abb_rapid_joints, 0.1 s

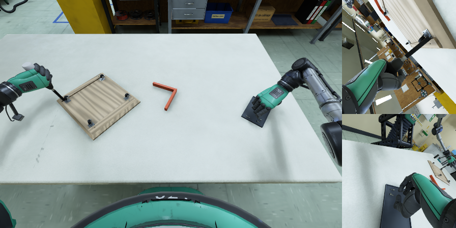R joints 49 36 -24 39 71 -111 -134, 455 -388 26, -4 6 -100, -54 84 7, 2, tips 17 35 106, 19 59 108, 7 43 75, -10 41 66, -21 39 60. L joints 11 58 -8 67 -27 37 -12, 591 528 156, 96 26 -9, -25 96 12, 0, tips 35 -64 102, 20 -38 67, 5 -36 67, -9 -33 63, -22 -31 61. Torso joints 281. Base. Head 0 52. Camera 112 0 562, 54 0 -84, 0 -100 0
T_ROB_R: MoveAbsJ [49.4,35.5,-23.8,39.0,71.1,-111.2,-133.6], vmax, fine, tool0;
T_ROB_R: g_MoveTo 1.7;
T_ROB_R: Set_thumb [17.3,34.5,106.3];
T_ROB_R: Set_index [18.5,59.1,107.9];
T_ROB_R: Set_middle [6.5,43.4,74.6];
T_ROB_R: Set_ring [-9.9,40.6,66.4];
T_ROB_R: Set_little [-21.3,38.9,59.5];
T_ROB_L: MoveAbsJ [11.0,57.8,-7.8,67.3,-27.2,36.8,-12.0], vmax, fine, tool0;
T_ROB_L: g_MoveTo 0.0;
T_ROB_L: Set_thumb [34.6,-63.9,102.4];
T_ROB_L: Set_index [20.0,-37.9,67.1];
T_ROB_L: Set_middle [5.2,-36.3,67.4];
T_ROB_L: Set_ring [-9.2,-32.6,62.8];
T_ROB_L: Set_little [-21.7,-31.2,60.5];
Set_torso [280.6];
Set_base [0.0,0.0,0.0];
Set_head [0.1,52.0];

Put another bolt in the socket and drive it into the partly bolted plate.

T_ROB_R: g_MoveTo 1.9;
T_ROB_R: Set_index [18.5,59.2,107.8];
T_ROB_R: Set_middle [6.5,43.3,74.7];
T_ROB_R: Set_ring [-9.9,40.5,66.0];
T_ROB_R: Set_little [-21.2,38.9,59.6];
T_ROB_L: MoveAbsJ [10.8,57.8,-7.9,67.5,-27.1,36.6,-11.8], vmax, fine, tool0;
T_ROB_L: Set_thumb [34.5,-65.6,102.3];
T_ROB_L: Set_index [21.0,-45.9,55.1];
T_ROB_L: Set_middle [4.7,-45.2,61.3];
T_ROB_L: Set_ring [-10.1,-42.0,56.1];
T_ROB_L: Set_little [-21.4,-39.2,48.5];
Set_base [0.0,-0.2,0.0];
Set_head [0.2,52.0];
